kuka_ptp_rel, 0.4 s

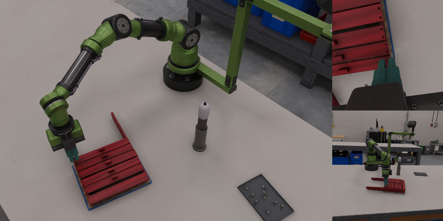R joints 8 60 38 55 -55 85 -78, 568 96 74, 2 7 -100, 97 -25 0, 5. Camera 744 731 910, -45 -51 -73, -75 67 0

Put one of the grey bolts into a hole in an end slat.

PTP_REL {A1 -1.63, A2 1.00, A3 -1.37, A4 -2.01, A5 -1.38, A6 2.00, A7 -0.71}
GRIP(0.1)
